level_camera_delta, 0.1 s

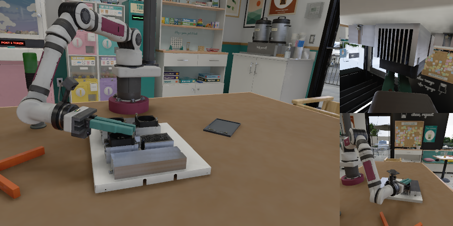R -83 202 501, 98 9 -17, 17 1 99, 6. Camera 298, 2 30 95, 100 -5 0

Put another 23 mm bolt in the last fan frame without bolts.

R500504500500500500494
